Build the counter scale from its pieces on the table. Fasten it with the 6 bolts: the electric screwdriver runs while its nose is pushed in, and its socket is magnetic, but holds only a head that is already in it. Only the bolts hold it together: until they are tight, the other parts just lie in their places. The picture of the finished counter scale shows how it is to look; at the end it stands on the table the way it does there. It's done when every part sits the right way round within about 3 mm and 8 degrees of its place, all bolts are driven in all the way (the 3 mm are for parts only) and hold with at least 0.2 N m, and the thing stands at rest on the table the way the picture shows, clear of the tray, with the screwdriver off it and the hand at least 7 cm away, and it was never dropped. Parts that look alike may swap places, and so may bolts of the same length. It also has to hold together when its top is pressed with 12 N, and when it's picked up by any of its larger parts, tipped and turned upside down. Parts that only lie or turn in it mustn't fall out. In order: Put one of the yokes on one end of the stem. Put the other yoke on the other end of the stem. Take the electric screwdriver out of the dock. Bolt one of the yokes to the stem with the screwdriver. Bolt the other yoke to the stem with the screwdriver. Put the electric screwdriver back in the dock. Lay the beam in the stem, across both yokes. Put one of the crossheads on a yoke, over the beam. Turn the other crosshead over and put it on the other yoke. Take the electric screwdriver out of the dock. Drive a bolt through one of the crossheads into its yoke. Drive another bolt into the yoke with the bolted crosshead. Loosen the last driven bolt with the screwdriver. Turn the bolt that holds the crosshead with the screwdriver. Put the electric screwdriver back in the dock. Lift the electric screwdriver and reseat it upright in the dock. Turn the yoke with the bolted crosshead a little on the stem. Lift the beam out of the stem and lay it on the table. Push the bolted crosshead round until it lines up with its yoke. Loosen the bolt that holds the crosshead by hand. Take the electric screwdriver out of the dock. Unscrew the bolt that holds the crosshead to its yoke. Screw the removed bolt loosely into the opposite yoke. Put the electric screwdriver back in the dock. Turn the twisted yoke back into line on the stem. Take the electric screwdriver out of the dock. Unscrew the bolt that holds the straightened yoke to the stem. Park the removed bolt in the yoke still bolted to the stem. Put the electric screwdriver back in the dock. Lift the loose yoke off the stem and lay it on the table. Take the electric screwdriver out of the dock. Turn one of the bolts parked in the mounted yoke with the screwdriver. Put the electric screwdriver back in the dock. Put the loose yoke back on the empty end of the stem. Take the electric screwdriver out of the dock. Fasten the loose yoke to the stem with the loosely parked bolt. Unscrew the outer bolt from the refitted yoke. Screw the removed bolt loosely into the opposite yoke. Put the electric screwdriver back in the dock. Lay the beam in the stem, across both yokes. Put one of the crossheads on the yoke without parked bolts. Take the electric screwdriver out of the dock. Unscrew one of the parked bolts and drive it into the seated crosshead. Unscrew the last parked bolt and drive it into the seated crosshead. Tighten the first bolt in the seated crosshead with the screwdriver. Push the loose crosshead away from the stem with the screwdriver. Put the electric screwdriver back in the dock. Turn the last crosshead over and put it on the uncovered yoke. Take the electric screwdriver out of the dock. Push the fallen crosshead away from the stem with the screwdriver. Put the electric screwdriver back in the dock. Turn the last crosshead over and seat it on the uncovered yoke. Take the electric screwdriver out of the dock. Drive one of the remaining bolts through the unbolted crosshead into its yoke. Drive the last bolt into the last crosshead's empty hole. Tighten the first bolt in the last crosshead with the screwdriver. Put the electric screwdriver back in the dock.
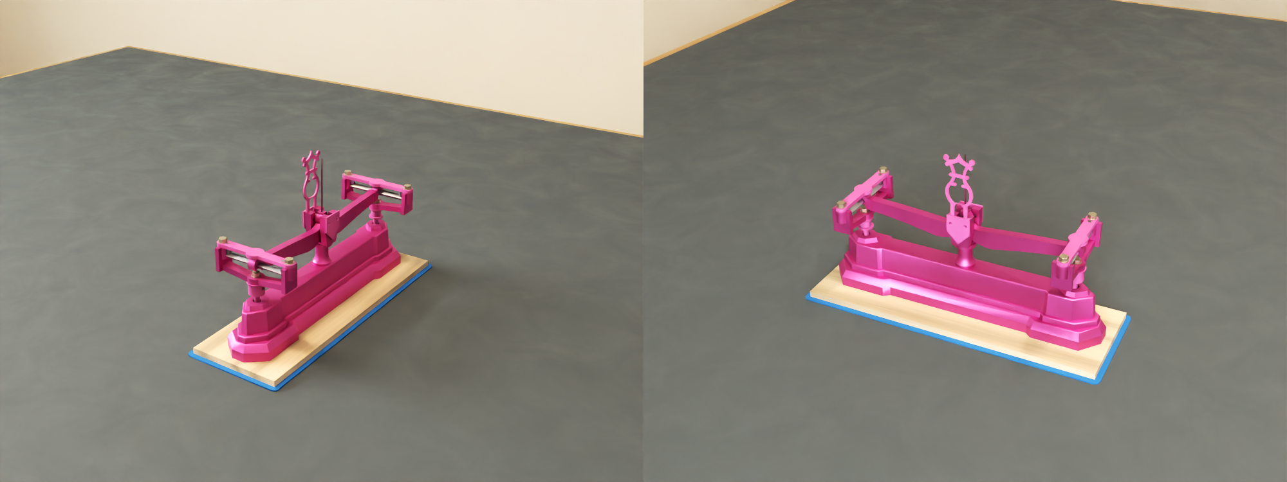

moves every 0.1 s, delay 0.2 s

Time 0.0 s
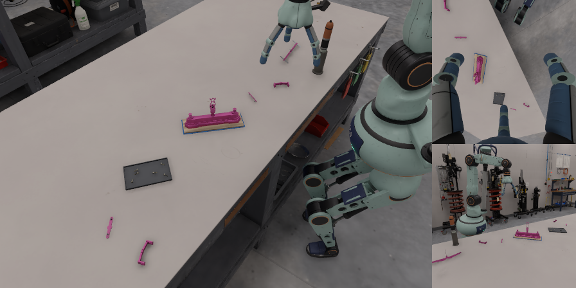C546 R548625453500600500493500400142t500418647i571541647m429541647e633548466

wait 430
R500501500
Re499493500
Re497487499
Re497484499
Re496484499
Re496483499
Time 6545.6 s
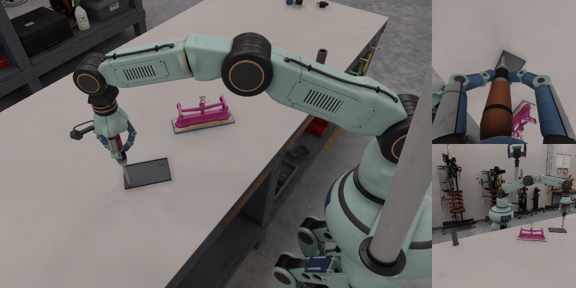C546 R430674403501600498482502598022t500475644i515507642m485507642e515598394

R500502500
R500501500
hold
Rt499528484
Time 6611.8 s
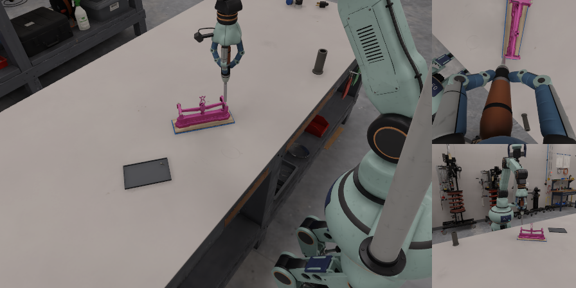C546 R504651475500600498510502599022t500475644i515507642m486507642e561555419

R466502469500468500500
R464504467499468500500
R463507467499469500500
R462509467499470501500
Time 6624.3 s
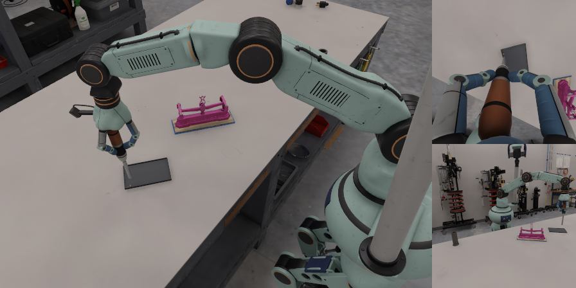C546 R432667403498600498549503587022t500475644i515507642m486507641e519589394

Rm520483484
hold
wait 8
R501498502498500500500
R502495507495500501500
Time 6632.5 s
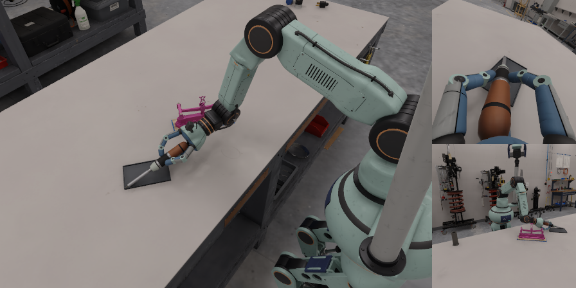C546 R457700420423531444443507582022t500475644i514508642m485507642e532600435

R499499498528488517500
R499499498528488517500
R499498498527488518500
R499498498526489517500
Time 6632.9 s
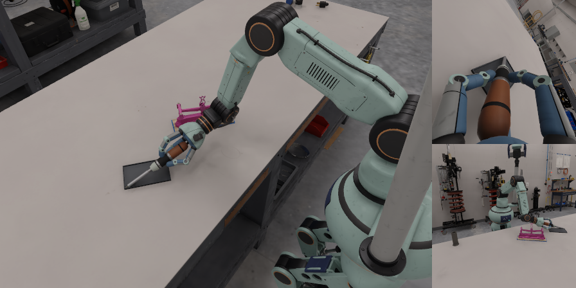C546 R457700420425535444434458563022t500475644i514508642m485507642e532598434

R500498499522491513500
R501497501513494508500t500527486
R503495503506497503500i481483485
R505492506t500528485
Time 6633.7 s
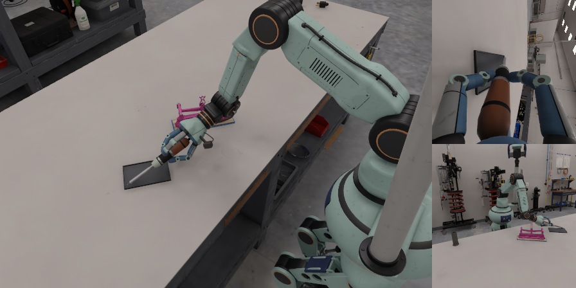C546 R458695422427538443438429532022t500475644i515507642m486507641e534593434

R478473511488495472500
R476470506493497469500t500528485
R476470501499501469500
R478471494504504469500t500528484
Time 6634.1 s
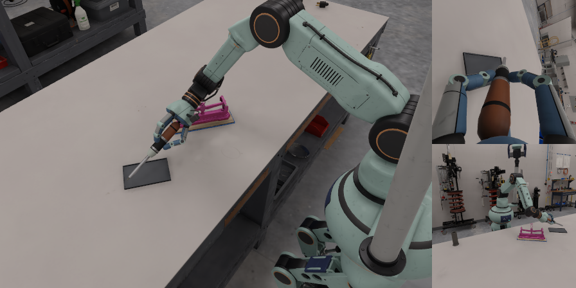C546 R451685427448550430415462537022t500475644i515507642m486507642e533593432

R479472489507507469500
R480474485509511471500
R482478482512514474500
R483481479514517476500
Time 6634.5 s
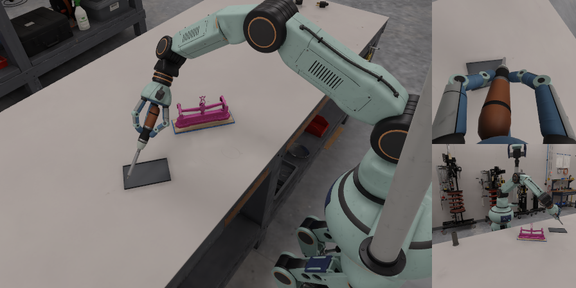C546 R442673424473574438409502542022t500475644i515507642m486507642e528592422

R484484477515520478500
R487488475515521481500t500529484
R488492474517522484500
R490495473518524486500
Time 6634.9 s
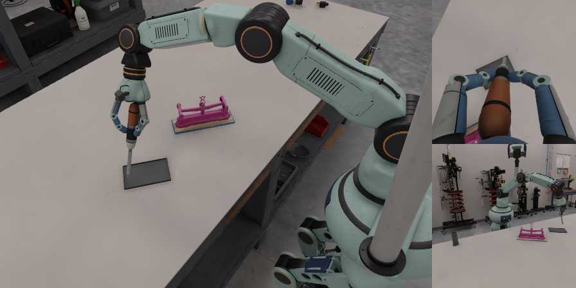C546 R435666416489592462428519567022t500475644i515507642m486507642e522591410

R492496475516523490500
R495498480513518493500
R497499488509511496500
R499500495504505498500
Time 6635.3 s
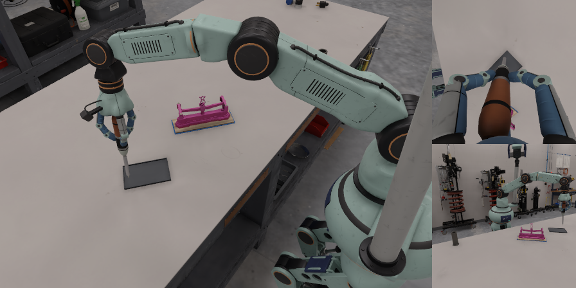C546 R431664406498599488458510590022t500475644i515507642m486507642e518593397

Rm520484485
R500499500
hold
hold
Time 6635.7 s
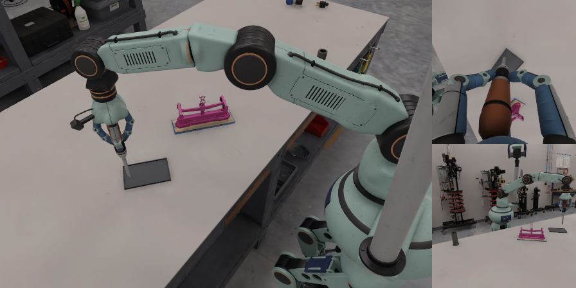C546 R431664404501600494465506593022t500475644i515507642m486507642e517594395

hold
hold
hold
hold
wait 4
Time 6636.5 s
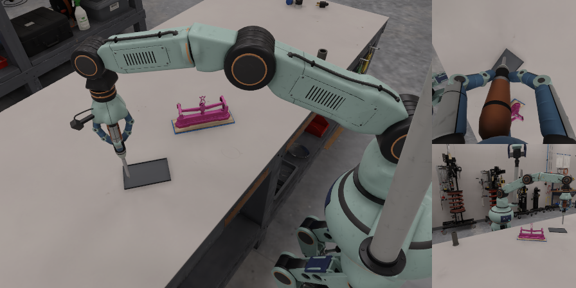C546 R431664404501600494464506593022t500475644i515507642m486507642e517595396

hold
hold
hold
hold
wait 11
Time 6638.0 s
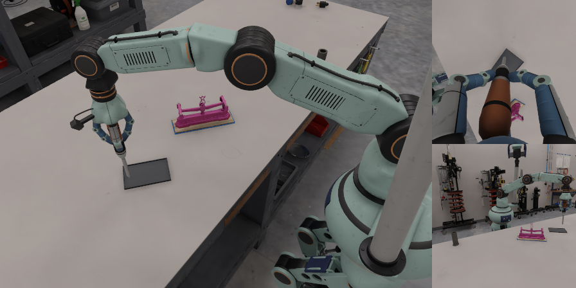C546 R431664404501600494464506593022t500475644i515507642m486507642e517595396

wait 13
Rm520483484
Rt500529483
hold
hold
hold
hold
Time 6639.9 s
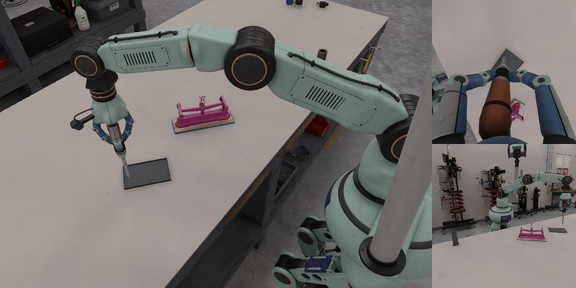C546 R431664404501600494464506593022t500475644i515507642m486507642e517595396

hold
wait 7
R501497501
R503492502500500501500
R506486505
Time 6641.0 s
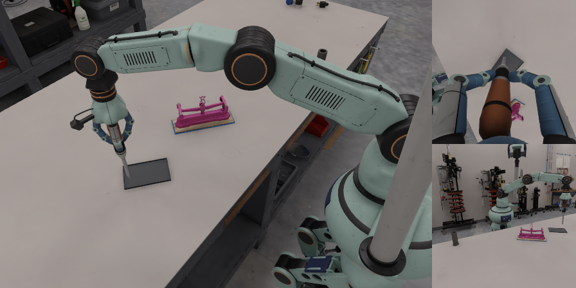C546 R431664404501600494464506593022t500475644i515507642m486507642e517594396

R511478511499501501500
R514471517499502502500
R518467522500503502500t500528484
R522467526500504501500
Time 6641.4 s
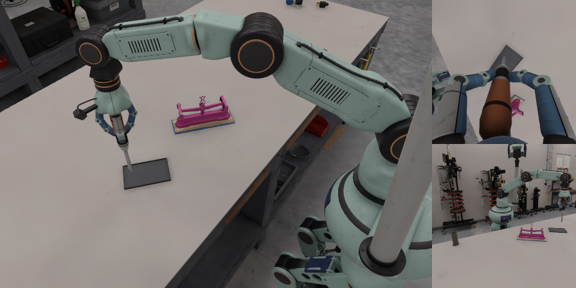C546 R435656408498600493466506594022t500475644i515507642m486507642e522585398

R526470530500505501500t500529484
R529473533500505500500
R530477534500506500500i481484485
R530480534500507500500
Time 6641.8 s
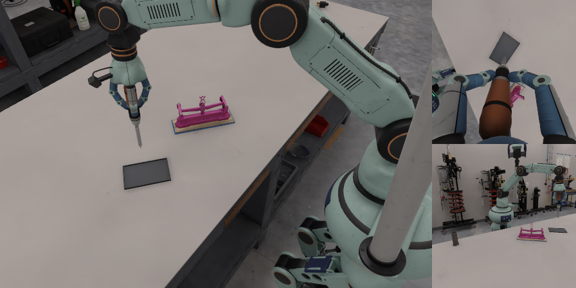C546 R446642421496600493472505596022t500475644i515507642m486507642e532571403

R530482535500507500500
R531484536501507500500
R532486537501508500500
R533488536501508499500t500529483
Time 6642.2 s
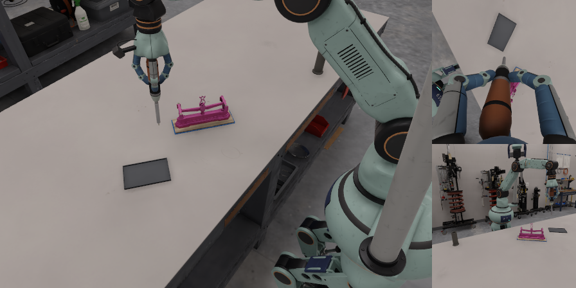C546 R457636435494600494481505598022t500475644i515507642m486507642e540564407

R532490536501508499500
R532493537501509499500
R532496538501509499500
R532498538501508500500
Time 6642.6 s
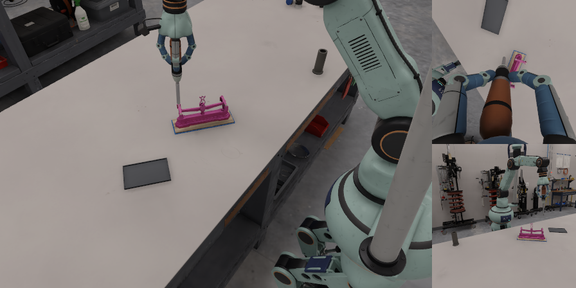C546 R473631454494600496496504600022t500475644i515507642m486507642e552557412

R532501538500509499500
R532504538500509499500
R531509537500509499500
R530513536500508499500
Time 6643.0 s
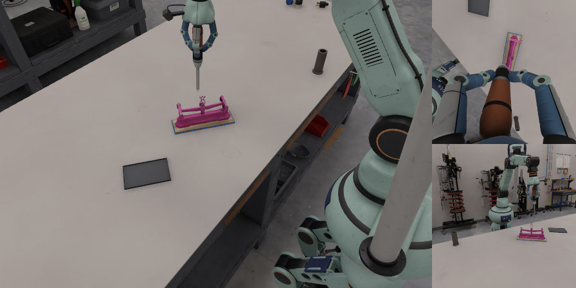C546 R486631469494600497508504600022t500475644i515507642m486507642e556556416

R527519534500507498500
R523523530499506498500
R518524524498505498500
R512522518498504499500
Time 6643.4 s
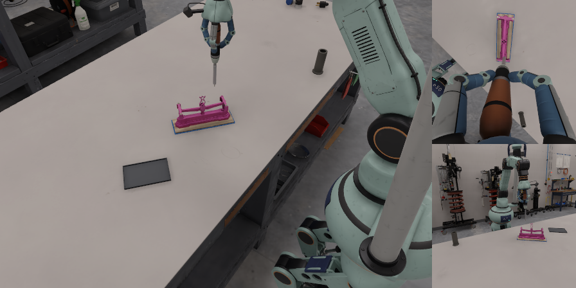C546 R499640486496600496520504598022t500475644i515508642m486507642e559559425

R507517511499502499500
R504511506
R501505503
hold
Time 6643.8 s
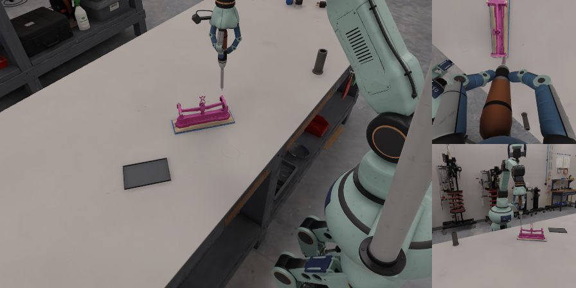C546 R503648492497600494524506597022t500475644i515508642m486507642e558563430

hold
hold
hold
hold
Rt500528484
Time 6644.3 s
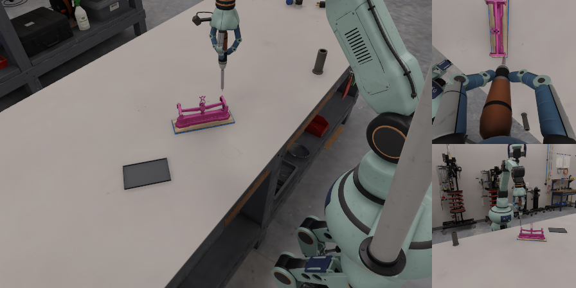C546 R503648492497600494524506597022t500475644i515508642m486507642e558563430

hold
Rt500529484
hold
hold
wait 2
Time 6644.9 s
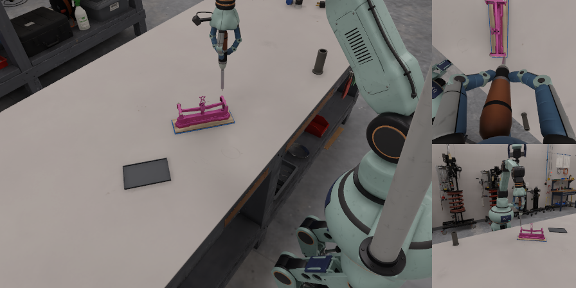C546 R503648492497600494524506597022t500475644i515508642m486507642e558563430

hold
hold
hold
hold
hold
hold
hold
hold
Rm519483485
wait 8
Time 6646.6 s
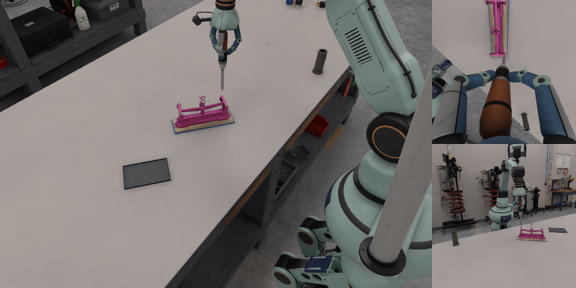C546 R503648492497600494524506597022t500475644i515508642m486507642e558563430

hold
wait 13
Rm520483484
hold
hold
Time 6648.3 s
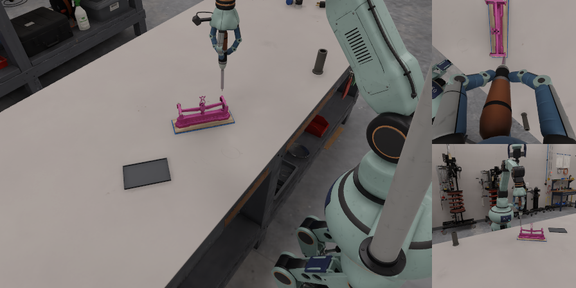C546 R503648492497600494524506597022t500475644i515508642m486507642e558563430

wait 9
R500500499
R500502499
R500503500
R500504500
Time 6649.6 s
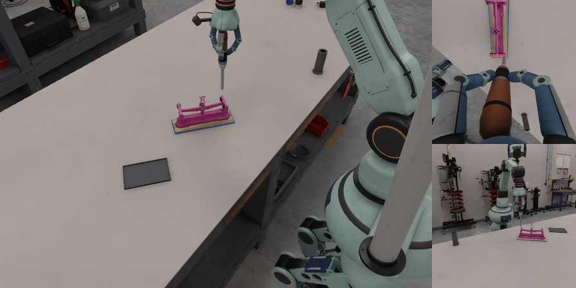C546 R503649492497600495524506597022t500475644i515508642m486507642e558563430

R500505499
R500505499
R500504499
R500504499
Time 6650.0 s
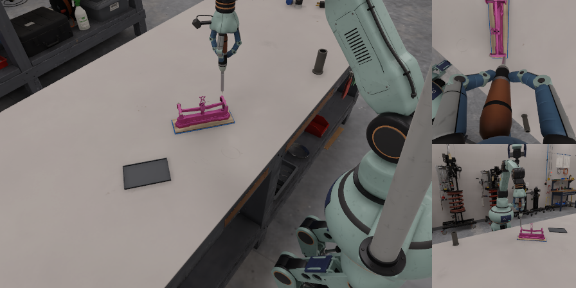C546 R503651491497600494524506597022t500475644i515508642m486507642e558564430

R500504500
R500503500
R500503499
R500503499
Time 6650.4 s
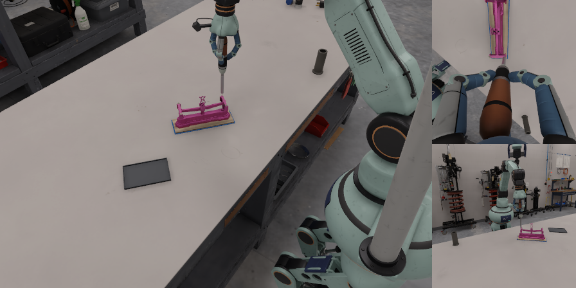C546 R503653491497600494524506597022t500475644i515508642m486507642e557564430

R500503500
R500503500
R500499500t500528484
hold
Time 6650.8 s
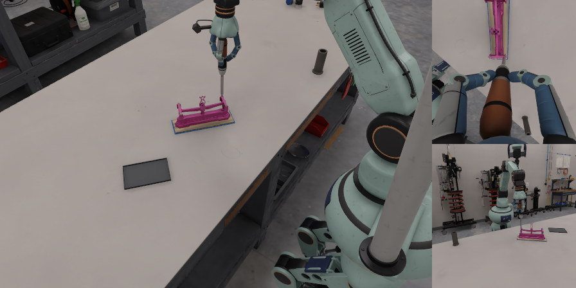C546 R503654491497600495524506597022t500475644i515508642m486507642e557564431

hold
hold
hold
hold
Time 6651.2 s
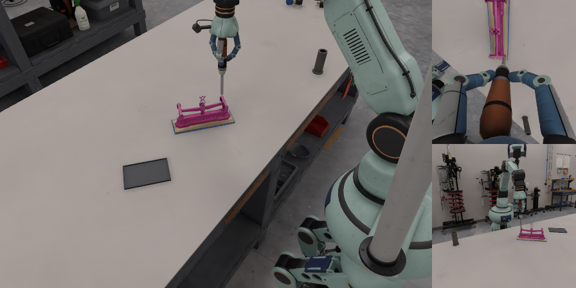C546 R503654491497600494524506597022t500475644i515508642m486507642e557564431

hold
hold
hold
hold
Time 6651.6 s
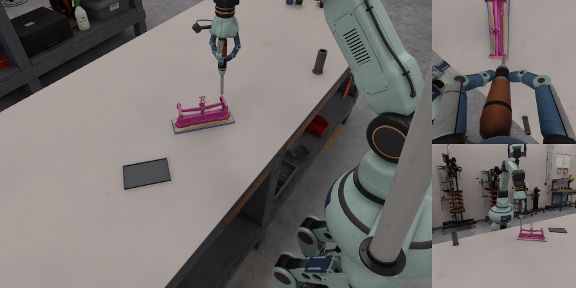C546 R503654491497600494524506597022t500475644i515508642m486507642e557564431

hold
hold
hold
hold
